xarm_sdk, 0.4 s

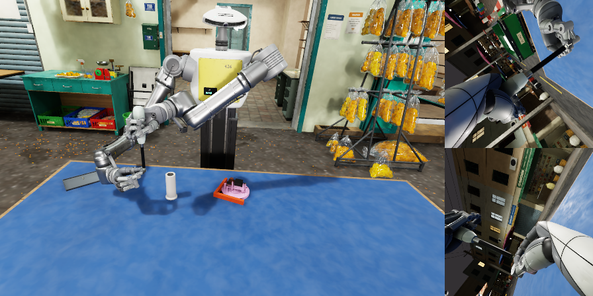R 673 -233 177, 1 95 32, 100 -2 3, 0, tips 19 45 122, 20 56 123, 7 49 68, -11 47 60. L 735 -225 340, 99 -2 -10, 3 99 13, 0, tips 19 -52 133, 17 -65 134, 7 -41 78, -10 -37 74. Base. Camera 1391 39 628, -90 -1 -43, -3 100 5
right.set_servo_cartesian([673.2, -232.6, 177.4, 5.6, -71.3, -96.5])
right.set_gripper_position(0)
right.move_thumb(18.7, 44.9, 122.0)
right.move_index(19.7, 56.0, 122.9)
right.move_middle(7.2, 48.5, 67.7)
right.move_ring(-10.7, 46.8, 60.2)
left.set_servo_cartesian([734.6, -224.9, 339.8, 128.5, 80.3, 127.2])
left.set_gripper_position(0)
left.move_thumb(18.8, -51.6, 132.8)
left.move_index(17.0, -65.4, 133.9)
left.move_middle(6.7, -41.1, 78.3)
left.move_ring(-9.9, -37.5, 73.7)
base.move(0.0, 0.0, 0.0)

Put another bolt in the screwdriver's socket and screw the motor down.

right.set_servo_cartesian([673.0, -232.6, 177.6, 5.7, -71.3, -96.5])
right.set_gripper_position(3)
right.move_thumb(18.7, 49.6, 119.6)
right.move_index(20.2, 53.1, 120.8)
right.move_middle(7.2, 47.8, 68.5)
right.move_ring(-10.7, 46.1, 60.5)
left.set_servo_cartesian([734.3, -224.8, 340.3, 130.0, 80.1, 128.6])
left.set_gripper_position(4)
left.move_thumb(18.8, -53.2, 131.7)
left.move_index(17.1, -63.9, 133.4)
left.move_middle(6.6, -43.0, 75.4)
left.move_ring(-10.2, -40.7, 67.0)
